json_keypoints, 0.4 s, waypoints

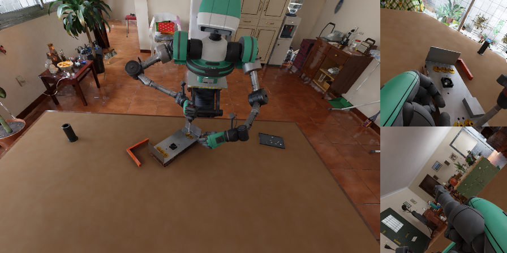R 461 -70 984, 48 87 9, 86 -49 12, 0, tips 66 94 80, 22 37 69, 5 32 58, -11 29 55, -28 36 68. L 509 -71 854, -61 -61 -50, -71 71 0, 1, tips 18 -35 106, 18 -59 107, 6 -43 74, -10 -40 66, -22 -39 60. Base. Camera 1157 -175 1515, -74 5 -68, 1 100 7
{"right": {"points": [403.3, -175.1, 973.0, 452.3, -65.5, 982.6, 469.6, -75.3, 985.1], "thumb": [66.2, 94.1, 79.7], "index": [21.7, 36.6, 68.8], "middle": [5.3, 31.7, 57.9], "ring": [-11.3, 29.4, 54.8], "little": [-27.5, 36.1, 67.7]}, "left": {"points": [582.7, 3.1, 914.4, 502.0, -63.2, 854.4, 516.8, -77.9, 854.4], "thumb": [17.6, -35.2, 106.4], "index": [18.5, -58.6, 107.5], "middle": [6.4, -43.4, 74.2], "ring": [-9.8, -39.9, 66.0], "little": [-21.6, -38.8, 59.7]}, "base": [0.0, 0.0, 0.000]}

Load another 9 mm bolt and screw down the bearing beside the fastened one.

{"right": {"points": [403.0, -175.6, 969.5, 452.0, -65.9, 978.6, 469.2, -75.6, 981.1], "thumb": [64.0, 95.3, 79.7], "index": [22.1, 37.4, 65.1], "middle": [5.2, 34.9, 56.8], "ring": [-11.2, 31.6, 52.1], "little": [-28.0, 37.0, 64.9]}, "left": {"points": [582.5, 3.2, 914.6, 501.9, -63.2, 854.6, 516.7, -77.9, 854.6], "thumb": [17.4, -35.5, 106.3], "index": [18.4, -58.7, 107.5], "middle": [6.3, -43.4, 73.5], "ring": [-9.8, -39.9, 66.1], "little": [-21.6, -38.8, 59.8]}, "base": [0.0, -0.1, 0.000]}
